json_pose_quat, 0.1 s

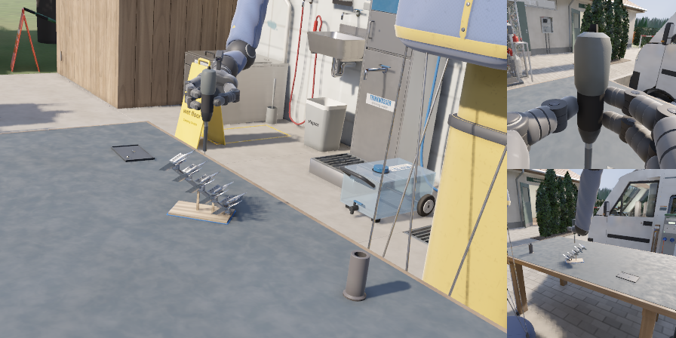R 584 -348 297, 63 77 -12, 77 -63 -2, 25, tips 0 -25 176, 15 22 177, -15 22 177. Base. Camera 1359 998 657, -54 -78 -32, -84 54 8
{"arm": {"position": [0.584, -0.348, 0.297], "rotation": [0.292, -0.679, -0.312, -0.596], "gripper": 0.025, "thumb": [0.000, -0.025, 0.176], "index": [0.015, 0.022, 0.177], "middle": [-0.015, 0.022, 0.177]}, "base": [0.000, 0.000, 0.000]}

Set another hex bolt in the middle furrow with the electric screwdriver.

{"arm": {"position": [0.581, -0.349, 0.265], "rotation": [0.293, -0.668, -0.307, -0.612], "gripper": 0.010, "thumb": [0.000, -0.006, 0.169], "index": [0.015, 0.005, 0.171], "middle": [-0.015, 0.008, 0.172]}}
